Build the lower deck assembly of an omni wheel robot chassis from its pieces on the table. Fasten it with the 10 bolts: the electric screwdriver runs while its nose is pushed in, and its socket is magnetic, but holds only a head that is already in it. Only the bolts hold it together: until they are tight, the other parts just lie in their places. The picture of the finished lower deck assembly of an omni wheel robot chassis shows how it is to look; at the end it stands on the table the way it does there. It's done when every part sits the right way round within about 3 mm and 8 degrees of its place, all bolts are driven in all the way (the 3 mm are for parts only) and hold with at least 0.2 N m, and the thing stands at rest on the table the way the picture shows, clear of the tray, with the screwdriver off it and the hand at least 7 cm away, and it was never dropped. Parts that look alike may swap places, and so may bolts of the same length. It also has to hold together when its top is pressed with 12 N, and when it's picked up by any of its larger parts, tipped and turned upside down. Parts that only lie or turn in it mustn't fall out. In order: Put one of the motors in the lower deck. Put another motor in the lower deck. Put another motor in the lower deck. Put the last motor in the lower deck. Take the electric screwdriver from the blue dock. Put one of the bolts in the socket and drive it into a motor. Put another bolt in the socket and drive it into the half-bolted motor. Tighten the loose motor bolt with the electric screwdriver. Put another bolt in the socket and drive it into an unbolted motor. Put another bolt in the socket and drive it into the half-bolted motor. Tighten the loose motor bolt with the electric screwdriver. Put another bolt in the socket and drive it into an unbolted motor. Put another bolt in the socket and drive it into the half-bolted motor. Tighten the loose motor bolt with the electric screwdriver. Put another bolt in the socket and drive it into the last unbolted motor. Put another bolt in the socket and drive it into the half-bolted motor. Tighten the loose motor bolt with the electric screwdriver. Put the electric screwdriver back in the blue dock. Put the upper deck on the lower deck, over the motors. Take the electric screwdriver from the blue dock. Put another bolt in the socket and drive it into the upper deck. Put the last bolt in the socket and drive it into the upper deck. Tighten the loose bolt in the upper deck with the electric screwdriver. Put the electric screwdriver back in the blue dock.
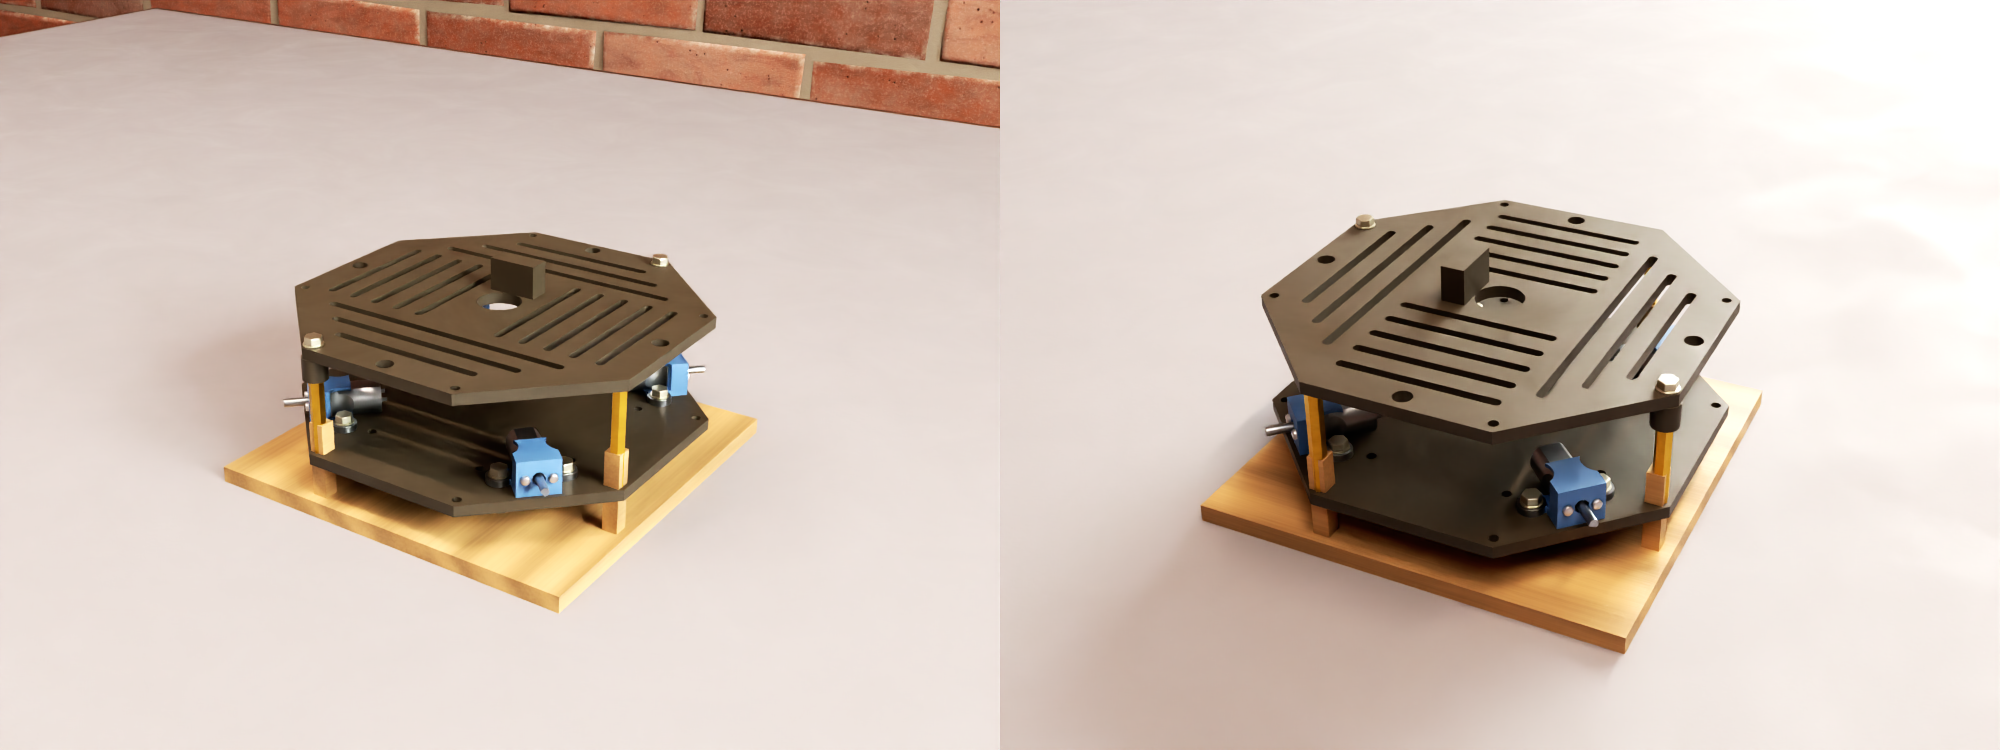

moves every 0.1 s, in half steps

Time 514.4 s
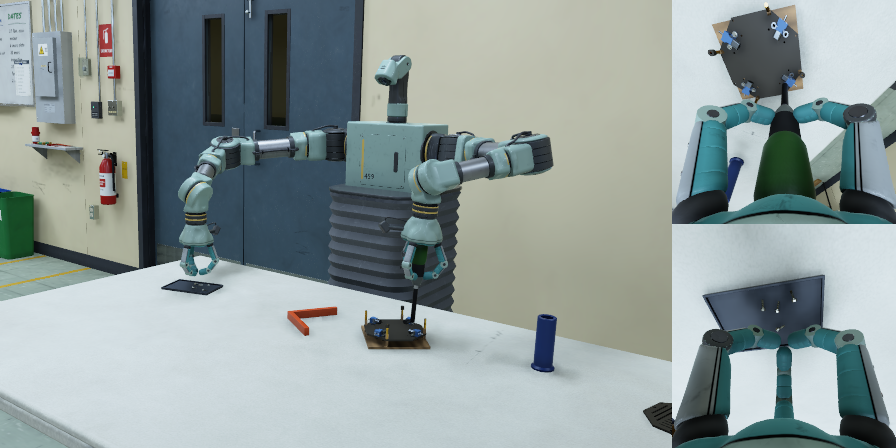C510 R406621702500600500553500415010t500487632i511507633m489507633e417538768 L551597621494600502460495592024t500520631i515489631m481492632e621524643

hold
hold
hold
hold
hold
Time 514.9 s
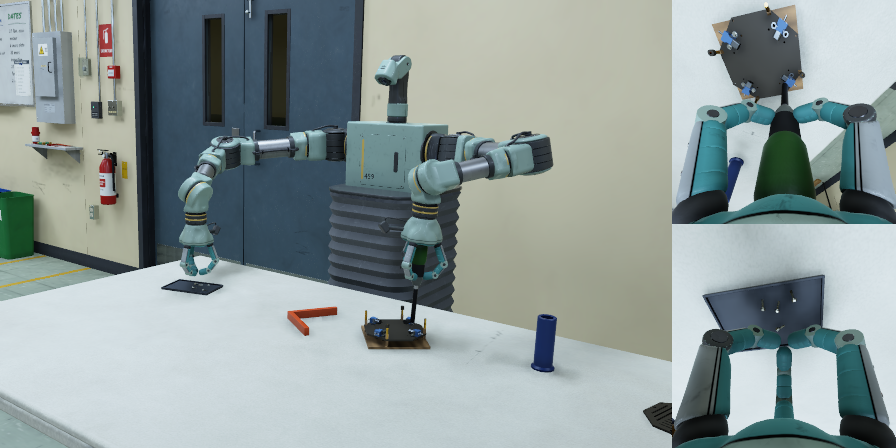C510 R406621702500600500553500415010t500487632i511507633m489507633e417538768 L551597621494600502460495592024t500520631i515489631m481492632e621524643

hold
hold
hold
hold
hold
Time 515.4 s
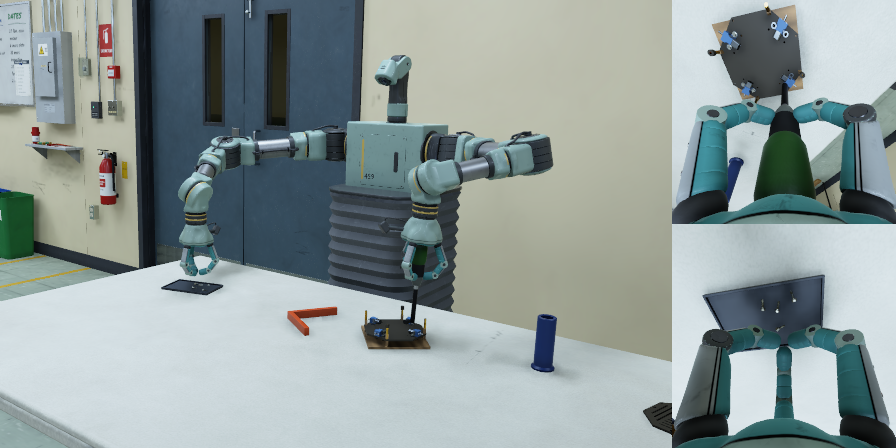C510 R406621702500600500553500415010t500487632i511507633m489507633e417538768 L551597621494600502460495592024t500520631i515489631m481492632e621524643

hold
L502502502
L502500502
L502496502
L502496502
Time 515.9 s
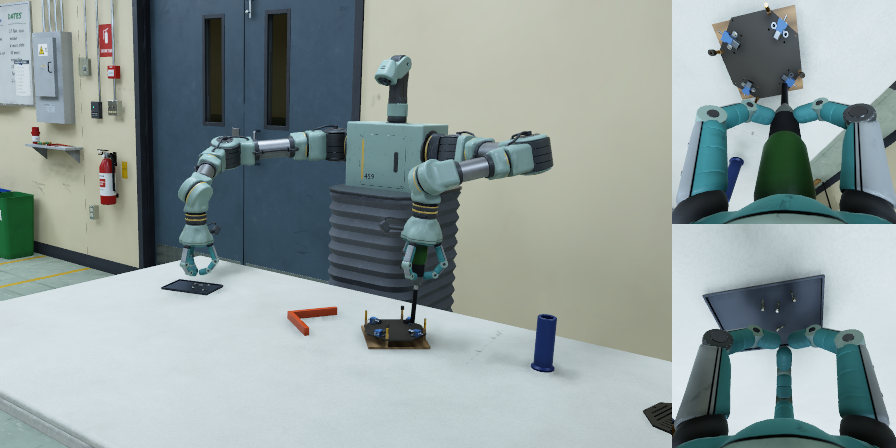C510 R406621702500600500553500415010t500487632i511507633m489507633e417538768 L551597621494600503460495592024t500520631i515489631m481492632e621524643

L502496502
hold
hold
L500498502
hold
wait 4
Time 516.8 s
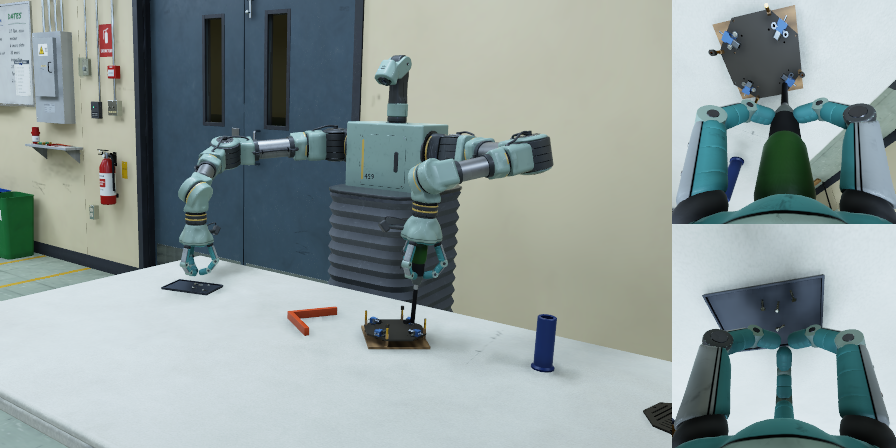C510 R406620702500600500553500415010t500487632i511507633m489507633e417538768 L551597621494600503460495592024t500520631i515489631m481492632e620523643

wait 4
Li479512482
hold
hold
Lt500486491
hold
hold
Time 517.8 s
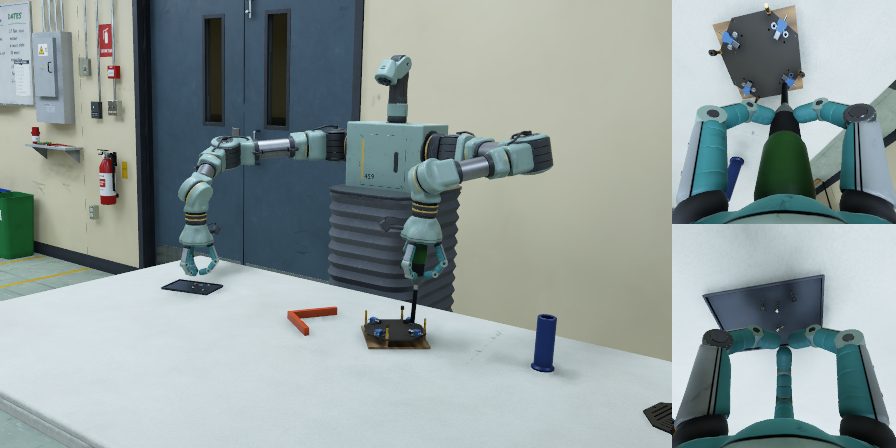C510 R406621702500600500553500415010t500487632i511507633m489507633e417538768 L551597621494600503460495592024t500520631i515489631m481492632e620523643

hold
hold
hold
hold
hold
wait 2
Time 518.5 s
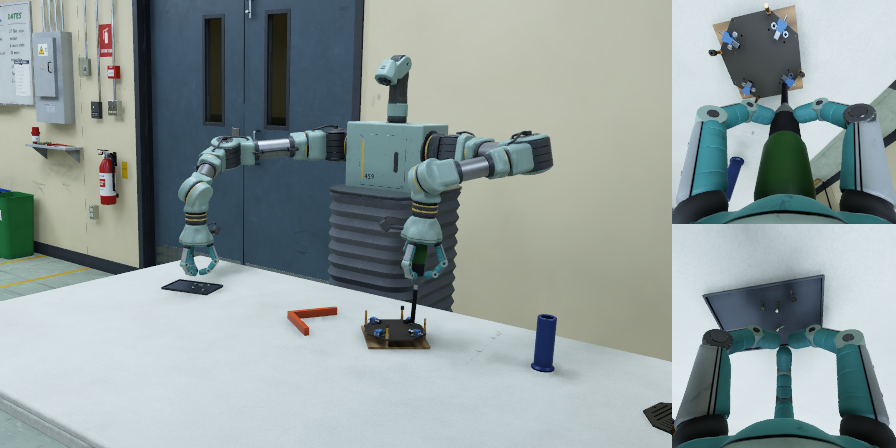C510 R406621702500600500553500415010t500487632i511507633m489507633e417538768 L551597621494600503460495592024t500520631i515489631m481492632e620523643

L502498502
R500504502500502500500 L504498503500500502500
R500512500500504500500 L508498503499500506500
R502526500500510500500 L515498505499500514500
R502534498500512500500 L528498505498498524500
R502540498500512500500 L539500507496498536500
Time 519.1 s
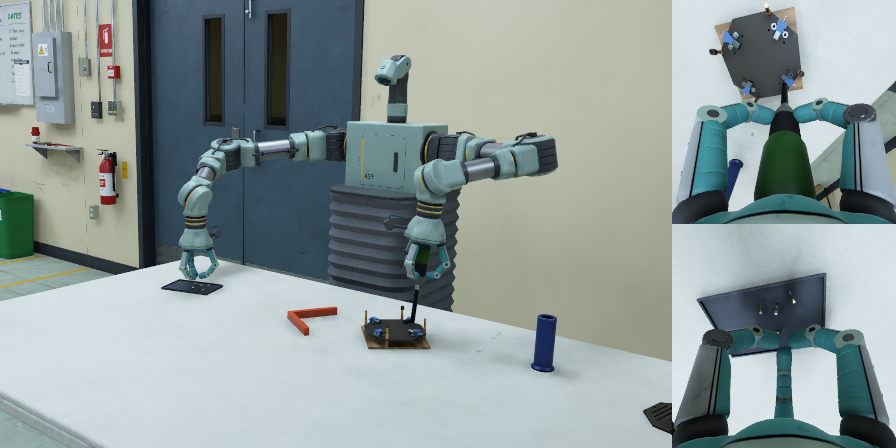C510 R405624702501600501549500413010t500487632i511507633m489507633e418540767 L553597621488599502461493592024t500520631i515489631m481492632e625525645

R500538500500510500500 L547504509494498544500
R500532502 L551506509493498548500
R500524502 L549508509493498548500
R500516502 L543506508494498542500
R500510502 L533500506496500534500
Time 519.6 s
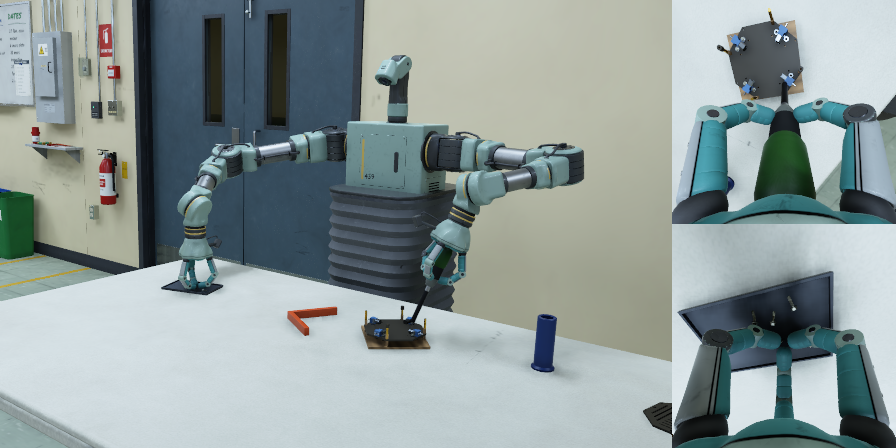C510 R405630701501600501545500411010t500487632i511507633m489507633e419544765 L561598622459591498463485592024t500520631i515489632m481492632e647531656

R500506502 L522492504496500522500m524510482
L513488504498500512500
L508488503
Rm499500500 L503490505
hold
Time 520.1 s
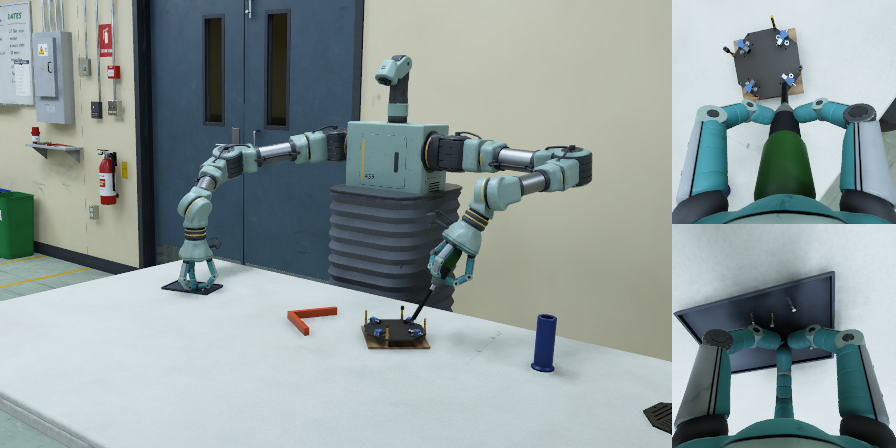C510 R405631701501600501545500411009t500487632i511507632m489506632e419545765 L564597622451587497464483592024t500520631i515489632m481492632e652532661

hold
hold
Ri501500501m498501501
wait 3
Rm499501502
hold
hold
Rm498501502
Ri501500501
hold
